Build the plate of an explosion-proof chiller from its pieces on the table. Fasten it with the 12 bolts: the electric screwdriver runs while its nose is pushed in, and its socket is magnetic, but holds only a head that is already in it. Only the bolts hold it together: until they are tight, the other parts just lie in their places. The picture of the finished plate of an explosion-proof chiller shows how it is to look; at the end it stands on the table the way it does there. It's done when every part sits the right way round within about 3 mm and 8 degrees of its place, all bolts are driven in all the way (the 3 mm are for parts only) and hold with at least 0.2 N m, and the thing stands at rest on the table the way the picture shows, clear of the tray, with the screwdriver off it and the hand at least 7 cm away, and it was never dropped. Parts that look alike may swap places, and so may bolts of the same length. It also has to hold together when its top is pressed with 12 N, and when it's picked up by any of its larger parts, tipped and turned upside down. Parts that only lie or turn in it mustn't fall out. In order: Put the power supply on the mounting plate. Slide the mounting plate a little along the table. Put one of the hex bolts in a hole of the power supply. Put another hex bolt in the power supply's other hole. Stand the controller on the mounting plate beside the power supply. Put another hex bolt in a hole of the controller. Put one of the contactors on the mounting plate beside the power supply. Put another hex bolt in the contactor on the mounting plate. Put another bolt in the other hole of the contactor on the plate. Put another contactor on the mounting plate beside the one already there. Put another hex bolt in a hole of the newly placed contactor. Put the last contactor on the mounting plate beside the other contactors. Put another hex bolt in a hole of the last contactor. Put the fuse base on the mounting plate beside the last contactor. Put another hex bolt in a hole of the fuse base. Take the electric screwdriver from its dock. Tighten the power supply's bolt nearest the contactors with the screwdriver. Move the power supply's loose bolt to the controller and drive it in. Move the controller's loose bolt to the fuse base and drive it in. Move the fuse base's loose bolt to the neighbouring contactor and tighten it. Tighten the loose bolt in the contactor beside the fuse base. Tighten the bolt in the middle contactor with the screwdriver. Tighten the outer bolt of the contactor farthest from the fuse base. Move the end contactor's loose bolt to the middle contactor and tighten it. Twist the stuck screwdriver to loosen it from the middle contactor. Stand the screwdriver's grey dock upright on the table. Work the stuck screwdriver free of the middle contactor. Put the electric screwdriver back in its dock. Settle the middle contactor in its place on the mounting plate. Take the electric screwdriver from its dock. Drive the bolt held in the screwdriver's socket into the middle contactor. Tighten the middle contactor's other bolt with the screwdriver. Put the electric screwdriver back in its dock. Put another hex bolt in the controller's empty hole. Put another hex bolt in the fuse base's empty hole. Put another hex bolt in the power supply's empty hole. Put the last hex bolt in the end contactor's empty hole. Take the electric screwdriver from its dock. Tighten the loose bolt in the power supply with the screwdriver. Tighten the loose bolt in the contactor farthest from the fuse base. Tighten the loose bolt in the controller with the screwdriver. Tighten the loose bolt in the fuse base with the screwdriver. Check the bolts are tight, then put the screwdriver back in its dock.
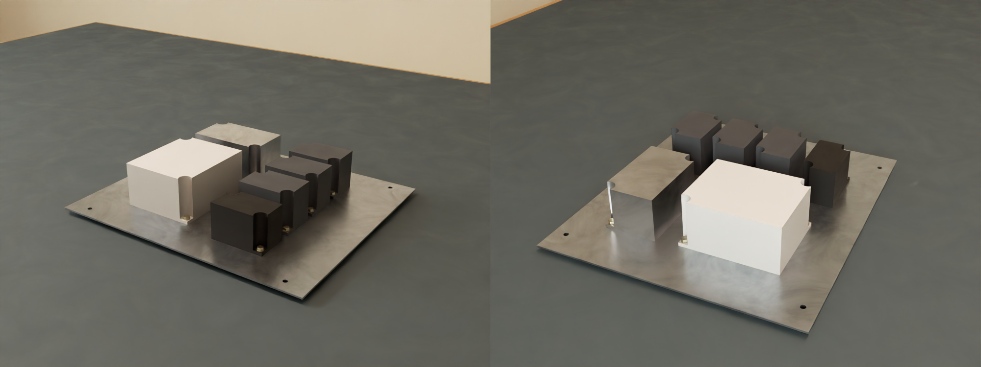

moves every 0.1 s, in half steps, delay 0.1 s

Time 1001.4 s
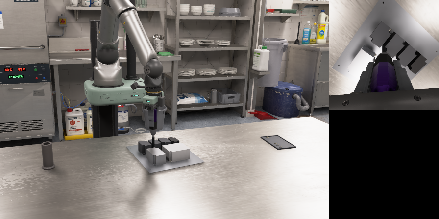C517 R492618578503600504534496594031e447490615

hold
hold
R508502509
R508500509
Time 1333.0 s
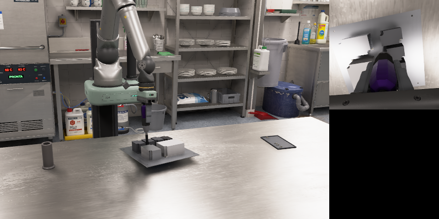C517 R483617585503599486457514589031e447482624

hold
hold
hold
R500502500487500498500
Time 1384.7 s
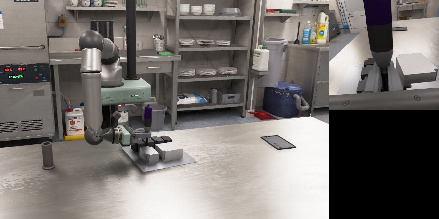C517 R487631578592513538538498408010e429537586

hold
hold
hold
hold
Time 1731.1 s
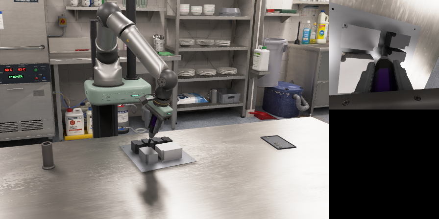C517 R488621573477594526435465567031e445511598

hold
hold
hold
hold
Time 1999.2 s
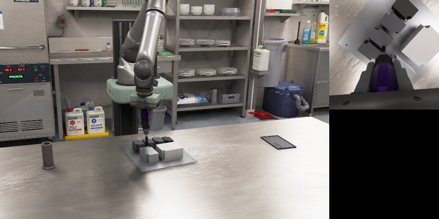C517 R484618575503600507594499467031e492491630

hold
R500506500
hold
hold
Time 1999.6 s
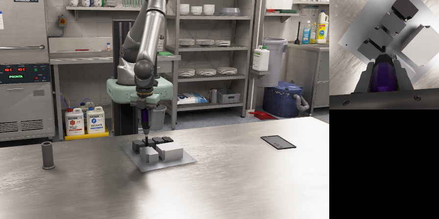C517 R484618575503600507594499467031e492492630

R500506500
hold
hold
hold
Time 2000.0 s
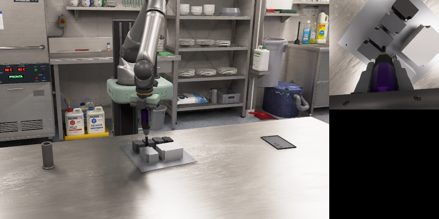C517 R484618575503600507594499467031e492492629

R500506500
hold
hold
R501506502
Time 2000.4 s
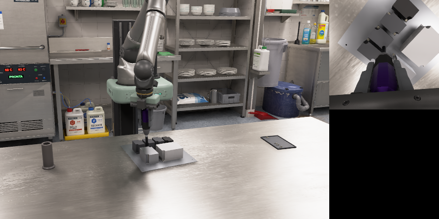C517 R484618575503600507595499468031e492492629

hold
hold
R500506500
hold
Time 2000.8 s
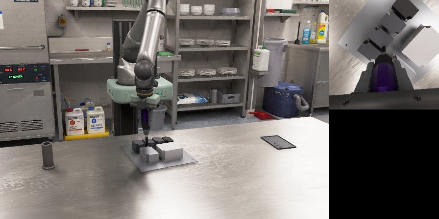C517 R484619575503600507594500467031e492492629

hold
hold
hold
hold
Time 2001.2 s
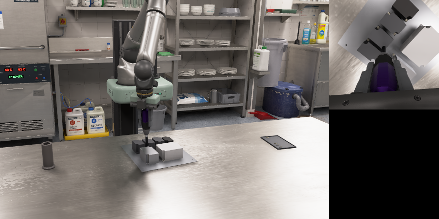C517 R484619575503600507594499467031e492492629

hold
hold
hold
hold
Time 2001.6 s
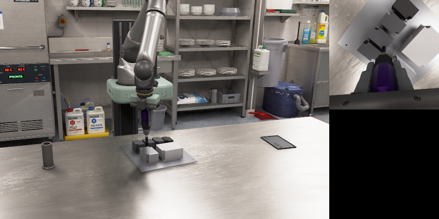C517 R484619575503600507594499467031e492492629

hold
hold
hold
hold
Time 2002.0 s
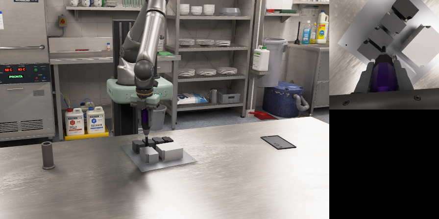C517 R484619575503600507594499467031e492492629

hold
hold
R500502500
R500500500
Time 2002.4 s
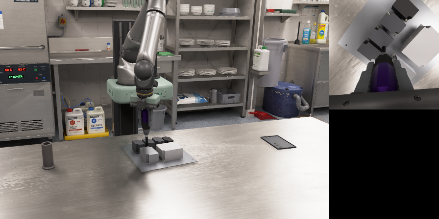C517 R484619575503600507594499467031e492492629

R500498500
R500498500
hold
hold
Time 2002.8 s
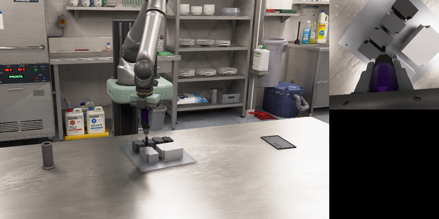C517 R484618575503600507594499467031e492491630

hold
hold
hold
hold
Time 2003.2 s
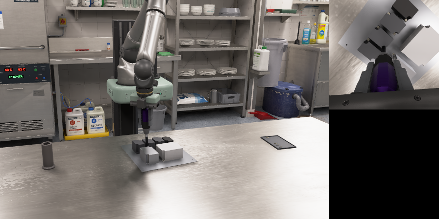C517 R484618575503600507594499467031e492491630

hold
hold
hold
hold
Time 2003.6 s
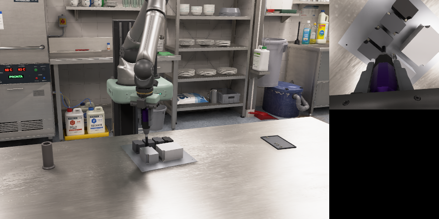C517 R484618575503600507594499467031e492491630

hold
R502498499
hold
R502494499
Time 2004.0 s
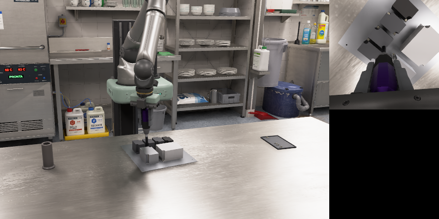C517 R484618575503600507594500467031e492491630

R499492498
R499490498
R500494500
R501496502
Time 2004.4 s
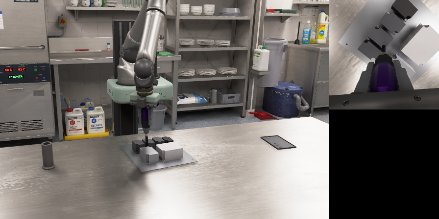C517 R484617575503600507594499467031e492491630

hold
hold
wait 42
R499492498
R499482498
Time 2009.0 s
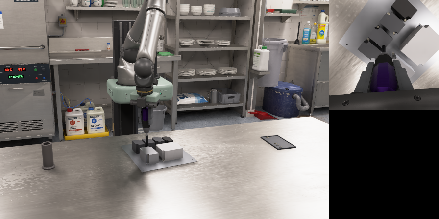C517 R484616575503600507594499467031e492491630

R499466496
R496450493
R497446500497500500500
R503452513496500501500
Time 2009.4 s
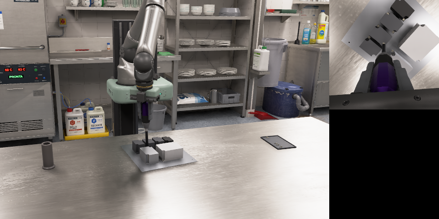C517 R483610574503600507594499467031e491487634

R509470539490502503500
R515490561484502506500
R518502577482500507500
R516508578484500509500
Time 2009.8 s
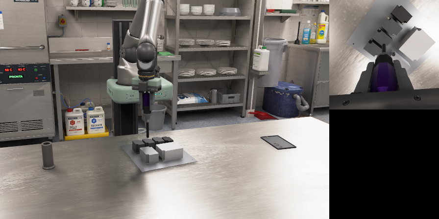C517 R485603582501600498594499466031e490479646

R513508562487500506500
R508504540491500505500
R504502517
hold
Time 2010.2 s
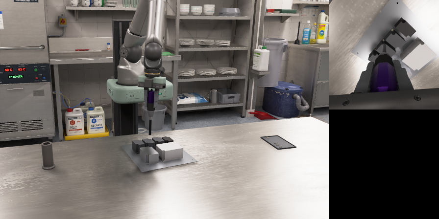C517 R488605596496599488594500467031e490474657

R498498501500500500500
hold
hold
hold
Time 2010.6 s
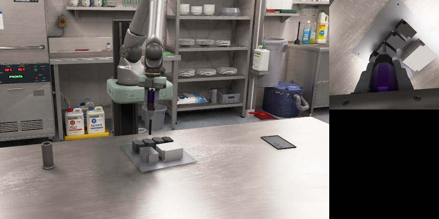C517 R488605596496599487594500467031e490474658

hold
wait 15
R502504499
R500514497502500499500
R499524496503500497500
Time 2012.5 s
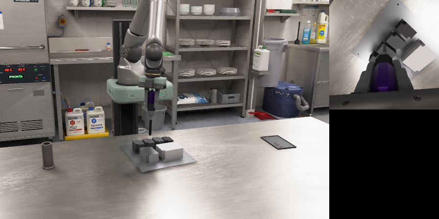C517 R489606596496599488594500467031e491474657

R495532494
R495534494502500499500e513520468
R499530496
R500522494
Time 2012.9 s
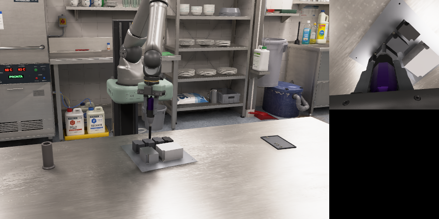C517 R488613595497599490594499467031e492478650

R500514497
R500508497
R499504498
R500502500
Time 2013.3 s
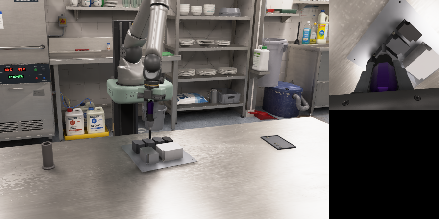C517 R488616594497599490594499467031e493480647

R501502502
R500502500500498500500
R499500498500494500500
R500502500501484502500
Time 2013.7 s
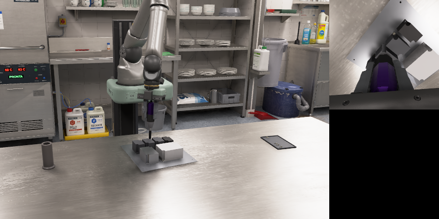C517 R488617594497599490595499468031e493481646

R500502500500468503500
R500502500500456503500
R500502500501450504500
R500504500501446504500
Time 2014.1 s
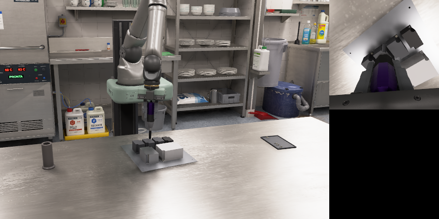C517 R488617595498599490600501494031e491480645

R498504501501444504500
R497502500501440504500
R499502498501436504500
R502502499501434504500
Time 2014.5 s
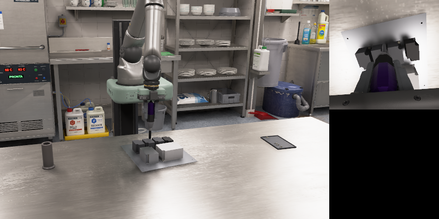C517 R489617596499600490593504538031e486479643

R502502499501432504500
R502504499501436504500
R499504498501444504500
R500504500500456503500
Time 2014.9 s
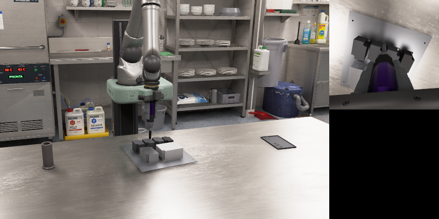C517 R489617597500600492564506577031e481479641

R500504500498474501500
R500504500498486501500
hold
hold
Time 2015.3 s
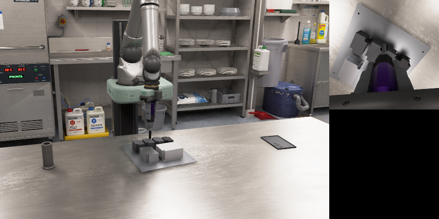C517 R488617597500600492549507587031e479479641

hold
hold
hold
hold
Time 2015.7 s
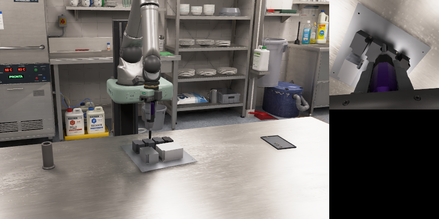C517 R488617597500600492549507587031e479479641

hold
hold
hold
hold
